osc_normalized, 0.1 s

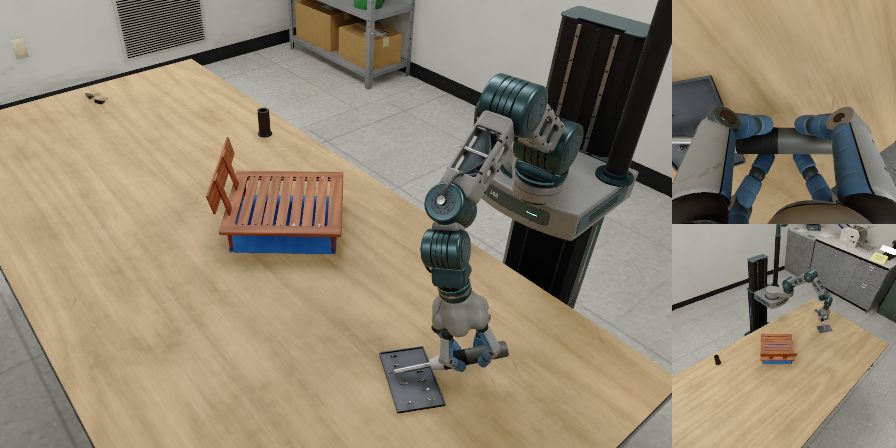R 572 237 823, -15 23 -96, -7 97 24, 42, tips 0 -31 156, 30 0 157, 0 30 157, -30 0 156. Base. Camera 1289 658 1746, -52 -60 -61, -75 66 0

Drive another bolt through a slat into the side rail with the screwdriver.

[0.000, 0.000, 0.000, 0.000, 0.000, 0.000, 0.67, 0.000, 0.000, 0.000, 0.000, 0.000, 0.000, 0.000, 0.000, 0.000, 0.000, 0.000, 0.000, 0.000, 0.000, 0.000]
